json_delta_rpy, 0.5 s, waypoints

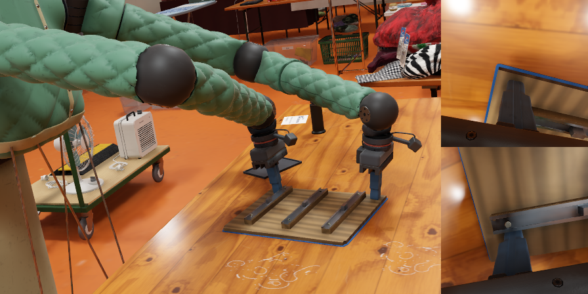R 628 227 23, 12 -2 -99, -14 -99 1, 0. L 885 196 22, -12 3 -99, -14 -99 -1, 0. Camera 1190 -1274 635, -41 87 -29, 91 38 -15

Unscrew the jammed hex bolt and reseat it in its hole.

{"right": {"position": {"x": 9.9, "y": -2.6, "z": -0.5}, "rotation": {"roll": -0.1, "pitch": -1.2, "yaw": -0.2}}, "left": {"position": {"x": -4.9, "y": 0.7, "z": -5.8}, "rotation": {"roll": 0.2, "pitch": 0.6, "yaw": 0.0}}}
